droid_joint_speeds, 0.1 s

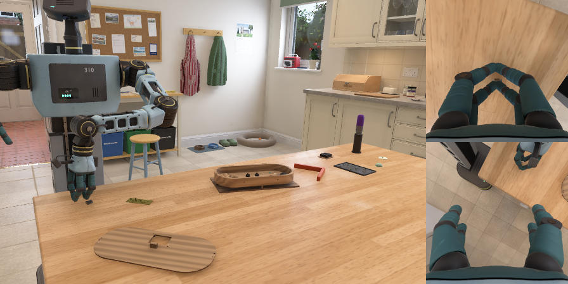R joints 80 74 -69 107 111 -100 7, 404 -291 1000, -17 30 -94, 87 50 0, 112, tips 19 -66 131, 19 66 131, -19 66 131, -19 -66 131. L joints 63 10 -87 90 63 -81 95, 402 -70 796, 3 -13 -99, -97 -25 0, 0, tips 19 2 130, 19 -7 131, -19 -6 130, -19 4 130. Torso joints 667. Base. Camera 1447 -216 1228, -83 50 -25, 51 86 2

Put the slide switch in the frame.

[0.00, 0.00, 0.00, 0.00, 0.00, 0.00, 0.01, 0.00, 0.000, 0.000, 0.000, 0.000, 0.000, 0.000, 0.000, 0.000, 0.000, 0.000, 0.000, 0.000, 0.05, 0.25, -0.03, 0.33, 0.04, -0.28, 0.09, 1.00, 0.000, 0.150, 0.100, 0.000, -0.180, 0.170, 0.000, -0.170, 0.160, 0.000, 0.180, 0.170, 0.000, 0.000, 0.000, 0.00]
